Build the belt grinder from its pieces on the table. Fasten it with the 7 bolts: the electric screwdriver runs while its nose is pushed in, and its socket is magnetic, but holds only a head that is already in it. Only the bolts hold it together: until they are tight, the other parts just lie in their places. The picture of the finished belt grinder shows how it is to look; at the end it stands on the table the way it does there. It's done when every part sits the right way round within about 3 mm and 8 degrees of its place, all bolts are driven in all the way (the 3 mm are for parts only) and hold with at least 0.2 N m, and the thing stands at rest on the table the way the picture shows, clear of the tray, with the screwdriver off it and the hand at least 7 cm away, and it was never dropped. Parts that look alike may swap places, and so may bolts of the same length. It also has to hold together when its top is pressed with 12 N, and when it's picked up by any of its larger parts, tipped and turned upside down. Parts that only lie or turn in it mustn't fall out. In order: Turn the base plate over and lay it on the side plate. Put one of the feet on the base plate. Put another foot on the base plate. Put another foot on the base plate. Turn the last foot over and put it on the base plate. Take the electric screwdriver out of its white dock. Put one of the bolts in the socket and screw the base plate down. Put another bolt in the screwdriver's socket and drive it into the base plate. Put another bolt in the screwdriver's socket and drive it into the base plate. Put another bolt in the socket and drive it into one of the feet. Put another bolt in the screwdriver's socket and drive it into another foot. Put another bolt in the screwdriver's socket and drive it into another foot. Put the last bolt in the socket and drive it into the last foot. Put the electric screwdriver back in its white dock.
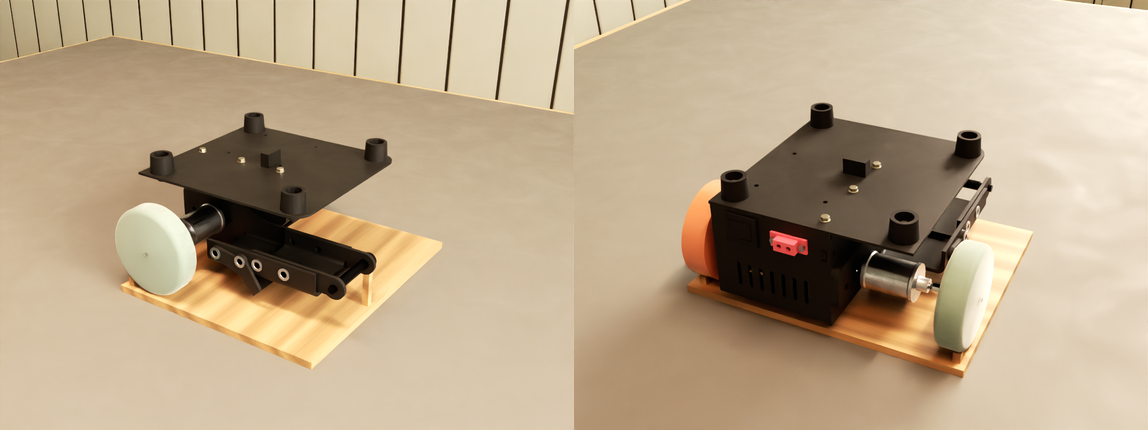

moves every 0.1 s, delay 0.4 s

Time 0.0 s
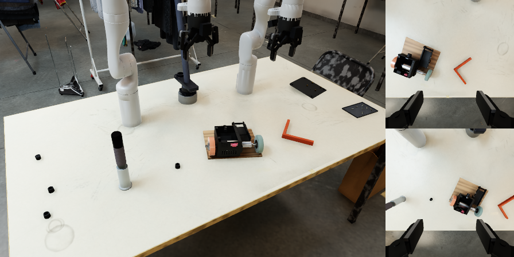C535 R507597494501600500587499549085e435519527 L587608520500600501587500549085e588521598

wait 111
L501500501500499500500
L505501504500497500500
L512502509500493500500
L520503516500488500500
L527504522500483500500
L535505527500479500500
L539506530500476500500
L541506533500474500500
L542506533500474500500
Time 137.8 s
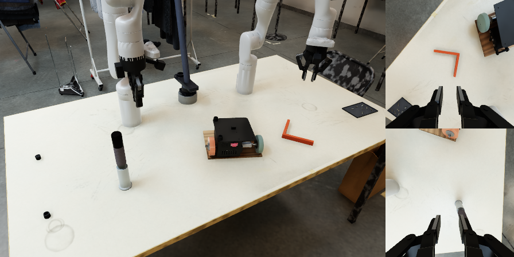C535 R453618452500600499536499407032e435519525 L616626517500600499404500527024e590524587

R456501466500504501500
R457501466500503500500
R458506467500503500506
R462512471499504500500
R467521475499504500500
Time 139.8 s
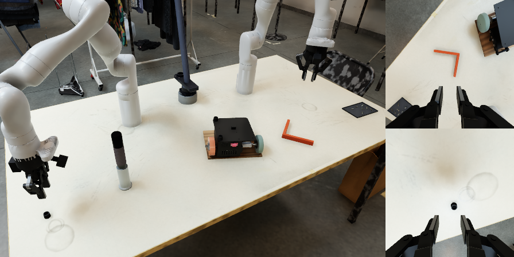C535 R388671402500600500512500401038e427554456 L616626517500600499404500527024e590524587

R499501500
hold
hold
hold
hold
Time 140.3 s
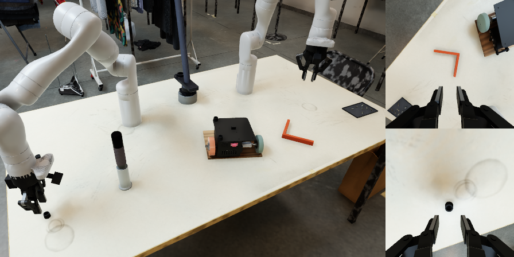C535 R384680400500600499510499400038e424558453 L616626517500600499404500527024e590524587

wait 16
R500501500
R501503500
R502507501
R504513501
R504516501e505508493
R503517500
R501514500
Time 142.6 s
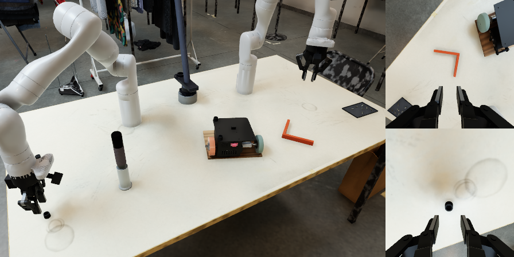C535 R384680400500600499510499400038e424558453 L616626517500600499404500527024e590524587

R501511500
R501510501
R500506500
R500504500
hold
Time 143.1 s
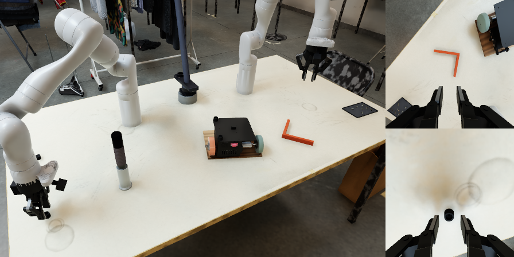C535 R386688400500600499510499400038e425562450 L616626517500600499404500527024e590524587

hold
R500500500500500500462
hold
hold
hold
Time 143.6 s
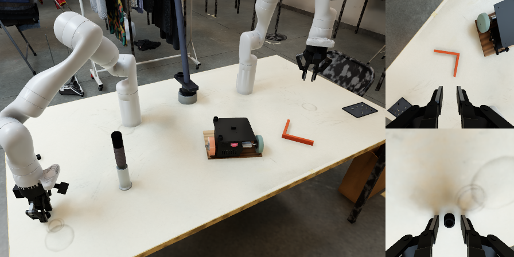C535 R386690400500600499510499400038e425563449 L616626517500600499404500527024e590524587

hold
hold
hold
hold
hold
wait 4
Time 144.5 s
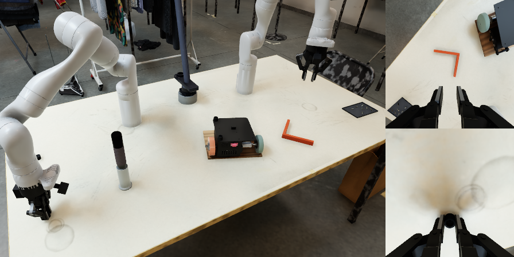C535 R386690400500600499510499400018e425563449 L616626517500600499404500527024e590524587

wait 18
R500499500
R500496500
R501491500
R506487500500499500500
R515485501500497500500
R527486501501494500500
R537487500500492501500
R546490500500490501500
R552493500500489500500e530491510
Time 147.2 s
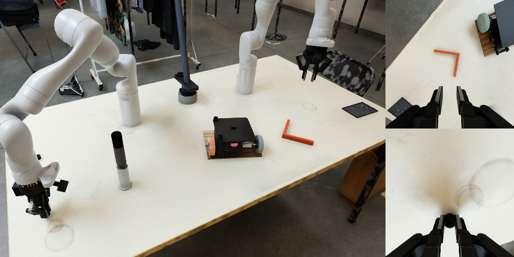C535 R387687400500600499510499400018e425561451 L616626517500600499404500527024e590524587

R553494500501489500500
R552493500501489500500
R551492501500489500500
R551494502500488500500
R553495501500488500500e527497510
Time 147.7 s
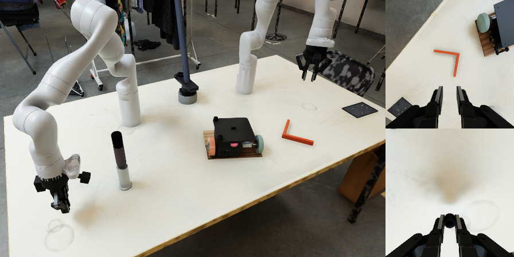C535 R407681400499600499525499403018e437555456 L616626517500600499404500527024e590524587

R553493500500489500500
R554492500500489500500
R553492501500489500500
R553493501500489500500
R552493502500489500500e523503508
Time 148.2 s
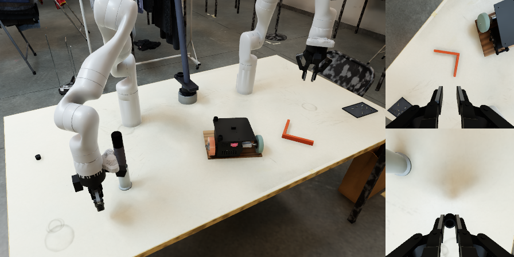C535 R437678400499600499546499411018e454551462 L616626517500600499404500527024e590524587

R551493501500489499500
R551492501501488499500
R551492501500489500500e522506506
R552492504500489500500
R549492510500489500500
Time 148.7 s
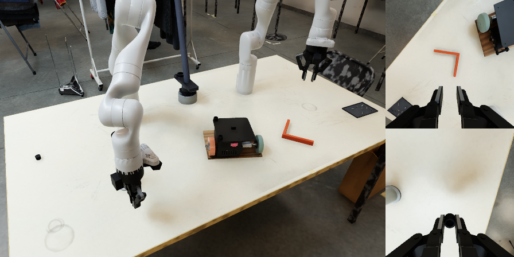C535 R462674400499600499561499421018e463551466 L616626517500600499404500527024e590524587

R543492517500489500500
R540493526500488500500
R537493532500488500500e515490524
R534493536500489500500
R534492539500489500500
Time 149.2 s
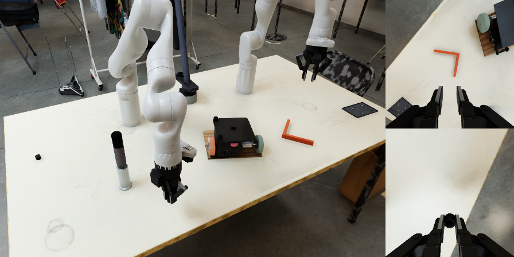C535 R488670401500600499576500435018e474553470 L616626517500600499404500527024e590524587

R534492540500489500500
R535492540500489500500
R533492540500489500500e510492525
R533493539501489500500
R534494539501489500500
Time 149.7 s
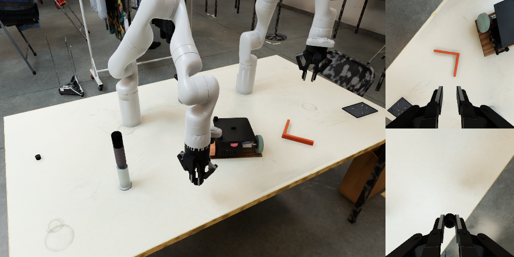C535 R508666418500600499588499452018e480548481 L616626517500600499404500527024e590524587

R535494538500489500500
R535493539500488500500
R535493539500488500500e512499522
R535492538500489500500
R534491538500489500500
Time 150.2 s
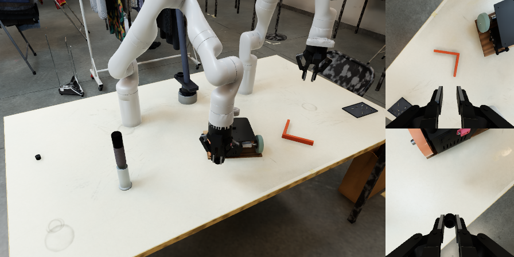C535 R526662438501600500596499471018e485544493 L616626517500600499404500527024e590524587

R533492539500489500500
R533494539500489500500
R531497536500490500500
R526501531500491500500e513506514
R520504523500494500500
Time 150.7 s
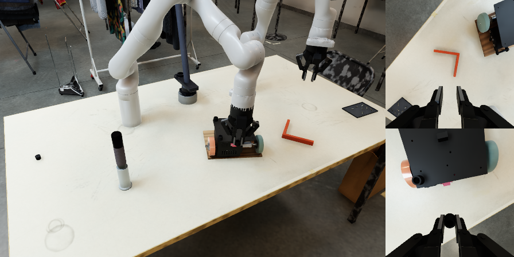C535 R544658458501600499600499491018e491543504 L616626517500600499404500527024e590524587

R513506515500496500500
R506507506
R502507503
hold
hold
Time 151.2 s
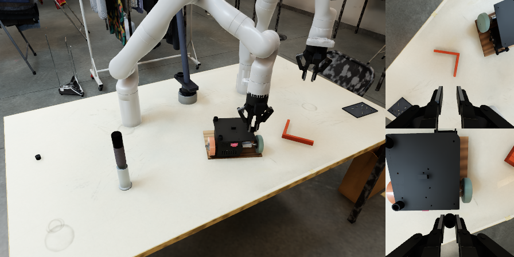C535 R559657475500600499600500508018e497546511 L616626517500600499404500527024e590524587

hold
hold
hold
hold
hold
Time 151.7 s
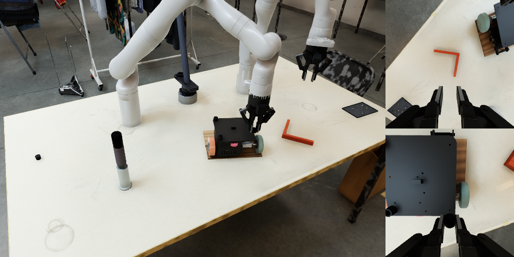C535 R561659477501600499600499509018e498547511 L616626517500600499404500527024e590524587

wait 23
R500503500
R500507501
R500512501
R500513501
R500512500
R500511500
R500508500
R500505500
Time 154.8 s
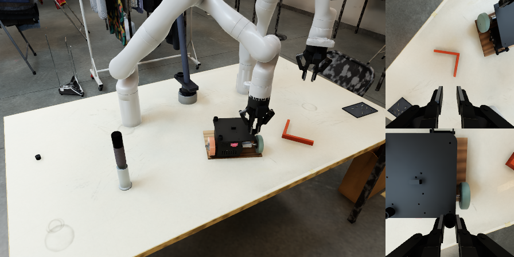C535 R561662477501600499600500509018e499548511 L616626517500600499404500527024e590524587

hold
R499501500500500500515
R500500500500500500514
hold
hold
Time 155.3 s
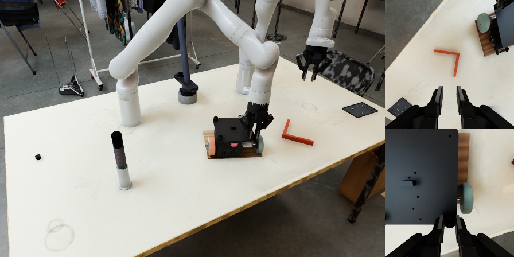C535 R561667477501600499600499509018e501549510 L616626517500600499404500527024e590524587

hold
hold
hold
hold
hold
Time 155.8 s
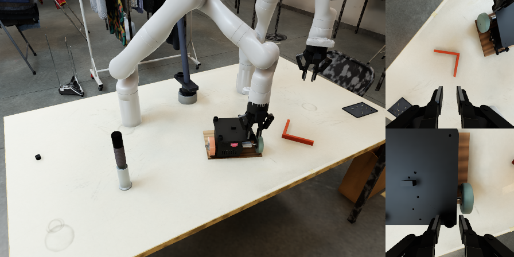C535 R561667477501600499600499509032e501549510 L616626517500600499404500527024e590524587

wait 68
R500499500
R500496500
R498491500
R495486500500501500500
R487484499500504500500
R477485499500508500500
R466485499500512500500e477479510
R457488499500515500500
R450489499500517500500
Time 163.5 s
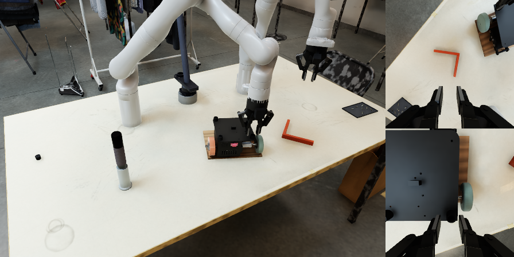C535 R559663477501600499600499508032e499548511 L616626517500600499404500527024e590524587

R446491498500518500500
R445492497500518500500
R445492497500518500500
R446493497501518501500e469484510
R447495496501518501500
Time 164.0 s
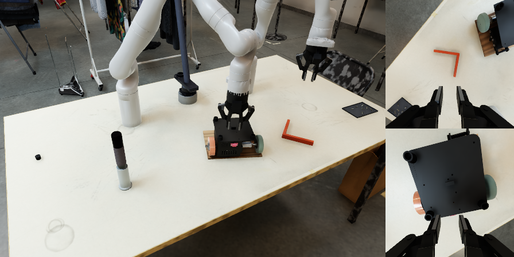C535 R538656477501600499599499483032e486536515 L616626517500600499404500527024e590524587

R448497497500518501500
R447498496500518500500
R446498497500518500500
R445499497500519501500
R447500498500518501500
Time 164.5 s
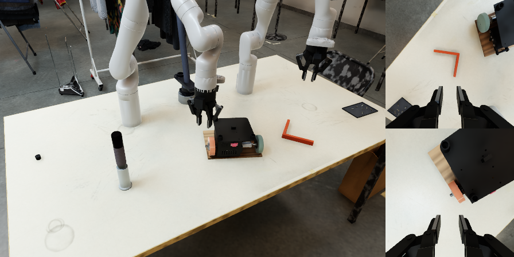C535 R510653475501600500588499452032e468527520 L616626517500600499404500527024e590524587

R446502497500518501500
R446501497500518500500
R446500497500518500500
R447499497499518501500
R448500497500518501500
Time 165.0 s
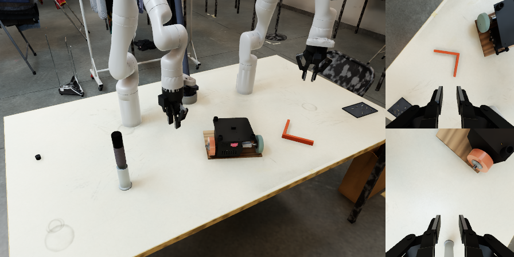C535 R482653474500600499567499426032e452521523 L616626517500600499404500527024e590524587

R448499497500518501500
R448499497500518501500
R447499498500518501500
R446499497500518501500
R446499497500519501500
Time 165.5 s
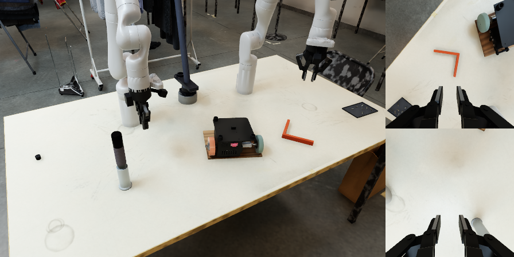C535 R451653473500600499537499407032e437519528 L616626517500600499404500527024e590524587

R446500496500519501500
R447500496500518501500
R448501497500518501500e512502479
R448502497500518501500
R447503496500518501500
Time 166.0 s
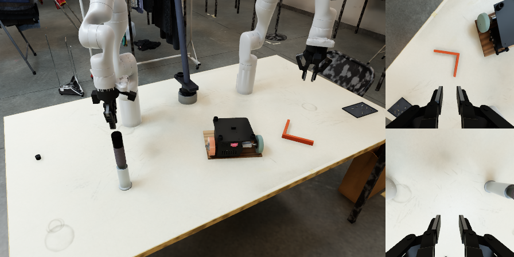C535 R426652473500600499507499400032e433519530 L616626517500600499404500527024e590524587

R447506496500518500506
R449509497500518500500
R451514498500518501500
R453520498500518501500
R454525498500518500500
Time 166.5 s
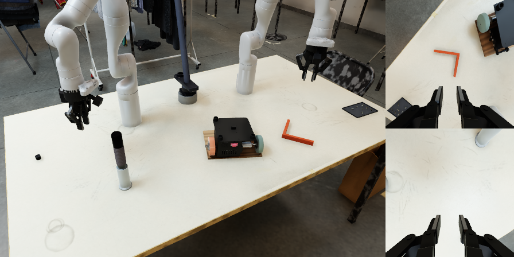C535 R398653471499600500475499403032e437520517 L616626517500600499404500527024e590524587

R454528498499518500500e469524450
R454528498499518501500
R455528499499518501500
R457526499499517500500
R461523499499515500500
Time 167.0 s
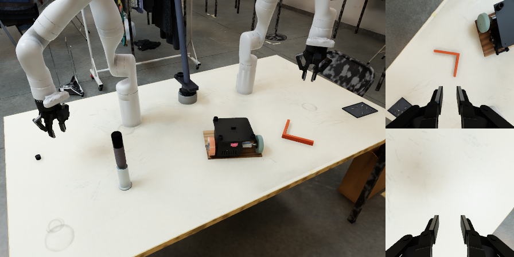C535 R373663471500600501445500417038e430529490 L616626517500600499404500527024e590524587

R470518498499512501500
R480512498499508501500e484515487
R489507498499505500500
hold
hold
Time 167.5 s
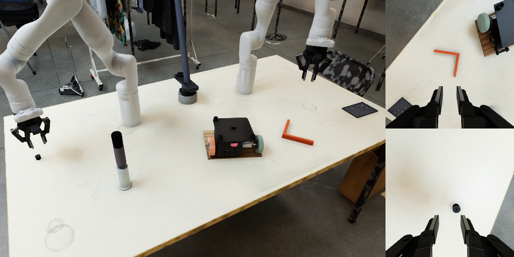C535 R351676471499600501422500437038e411543471 L616626517500600499404500527024e590524587

hold
hold
hold
hold
hold
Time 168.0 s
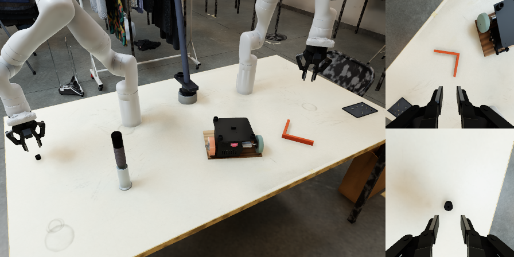C535 R347679470499600500419499442038e406547467 L616626517500600499404500527024e590524587

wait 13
R500501500
R502504499
R503509498
R504514497
R504516497
R503516499
R502513500
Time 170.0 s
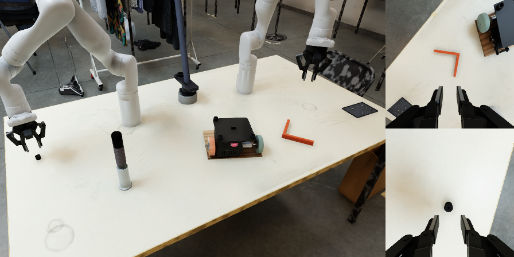C535 R348681470499600500419499442038e405548467 L616626517500600499404500527024e590524587

R501508500
R501505500
hold
hold
hold
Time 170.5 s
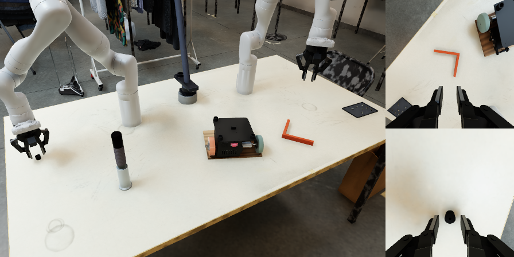C535 R350688469500600500419500442038e403551464 L616626517500600499404500527024e590524587

R500500500500500500462
hold
hold
hold
hold
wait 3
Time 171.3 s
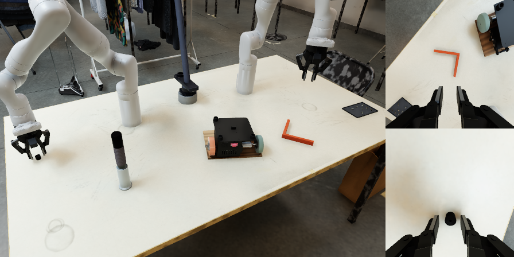C535 R349689469499600500419499442035e402551464 L616626517500600499404500527024e590524587

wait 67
R500498500 L499500499500499501512
R500495500 L497500498499498502500
R502489500501500500500 L495500496497495505500
R507484500501499499500 L492500494496492507500
R516479500502498497500 L488500491495489510500
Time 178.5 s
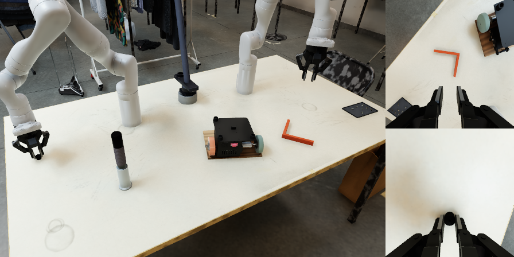C535 R349689469499600500419499442019e402551464 L616626517500600499404500527024e590524587

R525476500503497494500e522490505 L484501489495487513500
R534474499505496492500 L484502488495486515500
R541474499506495490500 L484502487495486516500
R545475499506494489500 L483502486495486516500
R545476500505494489500 L483502487496486517500
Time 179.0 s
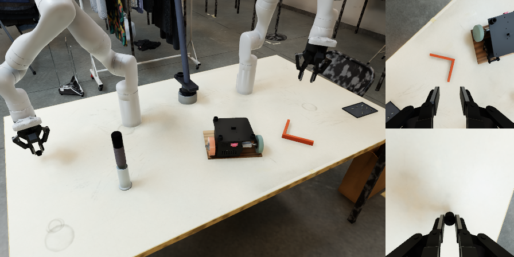C535 R353682469501600501419502441019e407547466 L612626514491599494402492517036e591524588

R544475500505494489500e518491509 L483501488497487517500
R545474499505495488500 L484501488498487517500
R545474499505495488500 L483502487498488518500
R545475499505494488500 L484503488498488518500
R546476500504494488500e512494508 L484502488499488518500
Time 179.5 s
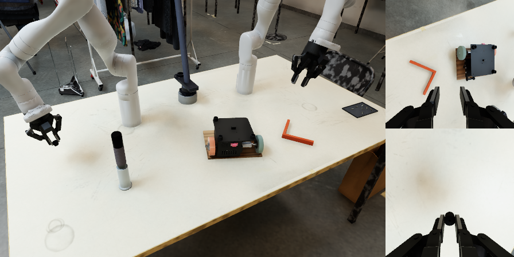C535 R373669469516598510427519434019e419541471 L603627507467592481406465493036e596525587

R545476499504495488500 L483501488500489518500
R545476499504495488500 L484502488501489519500
R546477498504495488500 L483502487501490519500
R547477499504495488500 L483502487501490520500
R546475499503495487500e509497506 L482501487501491520500
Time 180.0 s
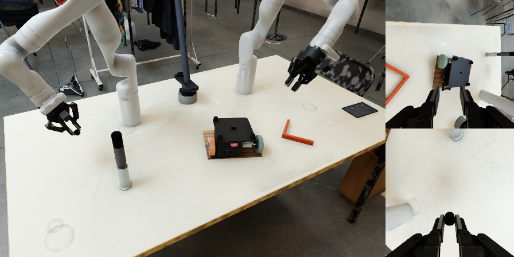C535 R396656468534592519439537430019e427536477 L594628501446578469425439475036e602527584

R545474499503495487500 L484503488502492520500
R546474498503496487500 L484502487503493520500
R547477499503496487500 L483502487503493520500
R547480500502496487500 L482501487503494520500
R548484501502496487500 L483503487504494520500
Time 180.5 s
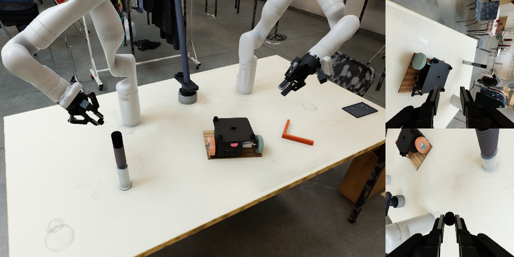C535 R422642467551581529457553427019e434533482 L584628493428556459459418461036e614534577

R549487501502497487500e510502498 L482503487504495521500
R550491501502497487500 L482502488504496521500
R551495501502497487500 L483503488504497521500
R552498500502498487500 L482503488504498519500
R554500500502498487500e515509488 L481502488503499517500
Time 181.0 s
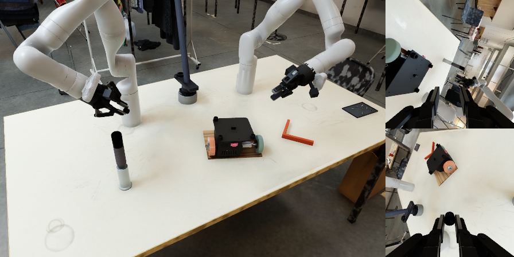C535 R444632467563569536473563427019e437532484 L576629487418534454491412453036e623542570

R554501500501498487500 L479500487502499513500
R553502500501498487500 L479501486502499508500
R552502500501499487500 L478500487501500505500
R553502500501499487500e519515485 L480500488
R553501500501499487500 L485501491
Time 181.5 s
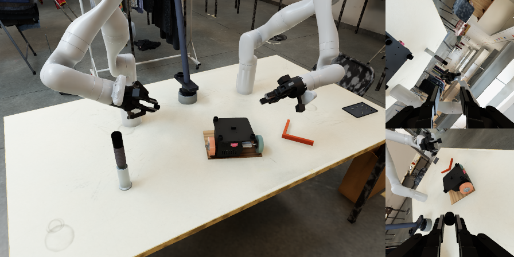C535 R470630467574552542492569428019e443535480 L566630481413508452523419446036e632557559

R552501500501499487500 L488499494
R552501500501500487500 L494500496
R553501500501500487500
R553501499501500487500e524521486
R553501499501500487500e518522485
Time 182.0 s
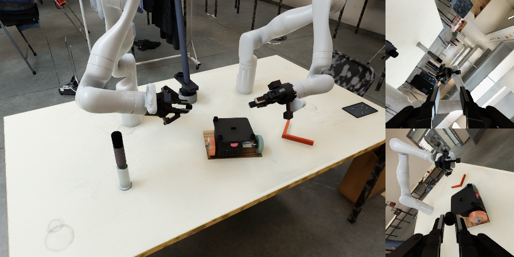C535 R501630466582531547513570430019e454543471 L555630474413501452530422445036e631562552

R550500500501501488500e510520484
R544500501501501489500
R534501501500501492500
R524502500500501494500
R514501498500502496500
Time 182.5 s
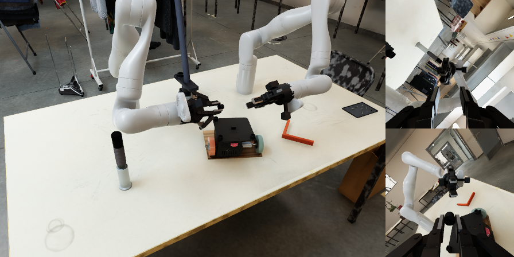C535 R525630466586513550529567432019e462552465 L554630473413501451530422445036e630562551

hold
hold
hold
hold
hold
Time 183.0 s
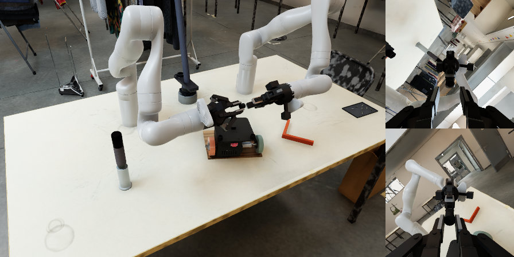C535 R541630467587501549538563432019e467559461 L554630474413501451530422445036e630562551

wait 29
L497500498
L494500495
L490499493
L489499492
L490499493
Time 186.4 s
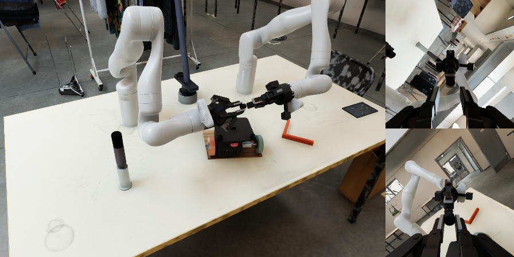C535 R542630466587501549537562431019e467559461 L554630473413501451530422445036e630562551

L492500495
L495500496
L495500497
hold
hold
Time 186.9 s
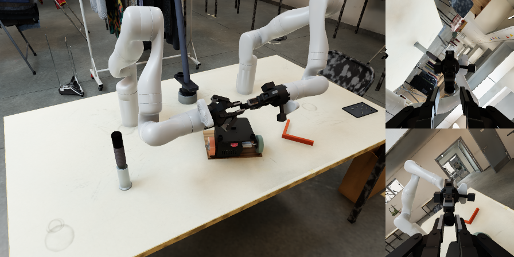C535 R542630466587501549537562432019e467559461 L549630470413501451530422445036e628562549

L500500500500500500464
hold
hold
hold
hold
hold
